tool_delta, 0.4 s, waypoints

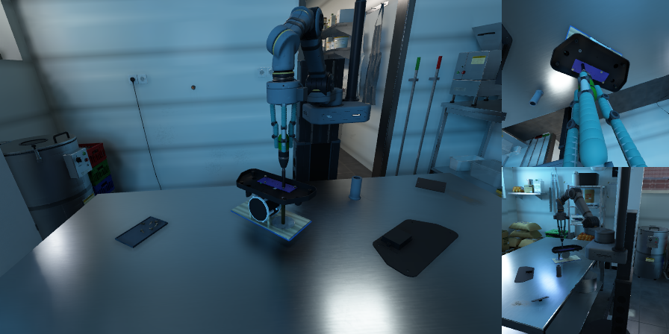R 96 231 756, 1 100 3, -91 2 -42, 35. Base. Camera 512, -2 37 93, 100 5 0

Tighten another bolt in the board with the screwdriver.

R500500505500500500465 B500500500
